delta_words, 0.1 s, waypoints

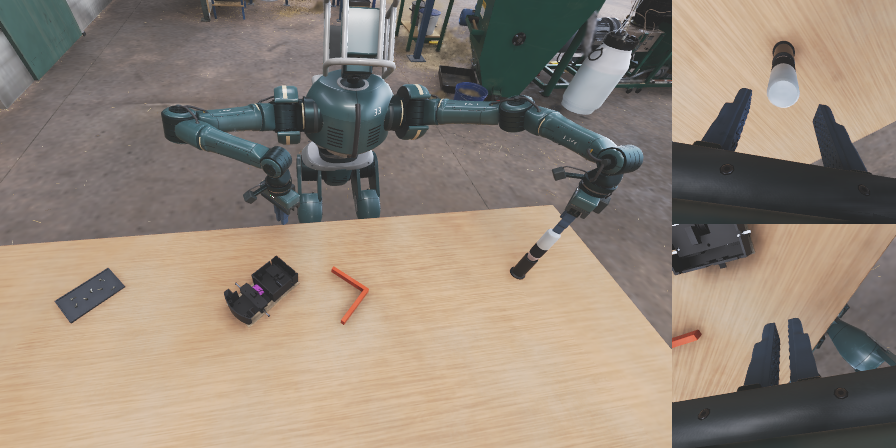R -114 711 631, 0 100 0, -75 0 66, 10. L 652 609 569, 0 100 0, 66 0 75, 58. Base. Camera 863, 5 75 65, 100 -6 0

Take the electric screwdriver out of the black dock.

R right 1 L down 49 near 1 tipaway 0 close 2
